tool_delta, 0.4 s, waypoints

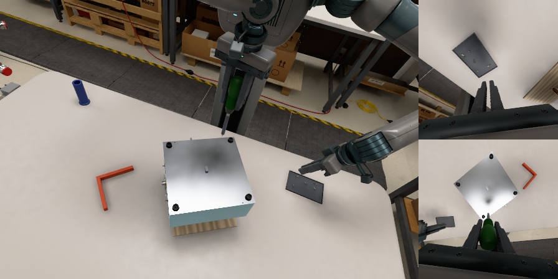R 117 419 480, 0 100 1, -83 0 56, 35. L 449 696 455, -26 93 26, -74 -3 -67, 9. Base. Camera 805, 10 77 63, 99 -13 0

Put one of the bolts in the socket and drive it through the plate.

R567592501500501500490 L558460526503546503501 B500500500
